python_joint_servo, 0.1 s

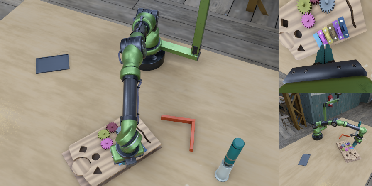R joints -13 65 17 40 -55 107 -54, 533 160 64, -15 -16 -98, -70 71 -1, 6. Camera 936 397 993, -57 -26 -78, -42 91 0
arm.servo_j([-0.231, 1.136, 0.296, 0.696, -0.956, 1.873, -0.940])
arm.gripper.move(0.006)

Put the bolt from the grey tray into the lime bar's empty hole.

arm.servo_j([-0.222, 1.140, 0.302, 0.717, -0.947, 1.852, -0.938])
arm.gripper.move(0.000)
